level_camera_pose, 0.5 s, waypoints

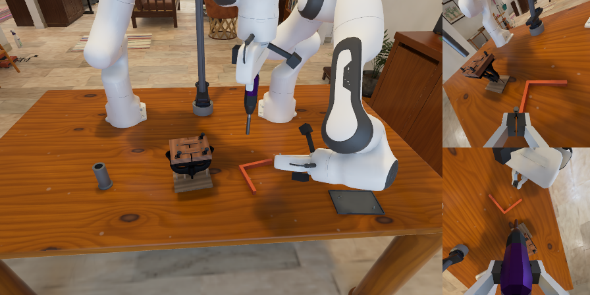R 83 284 620, 0 100 0, -33 0 -94, 32. L 188 513 581, -69 39 61, 72 45 53, 2. Camera 669, 1 63 78, 100 -1 0
R521571405500600500467500406032 L547628395431539561572545553002

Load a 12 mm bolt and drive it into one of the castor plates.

R521571405500600500467500406024 L535625397426521564568521571000
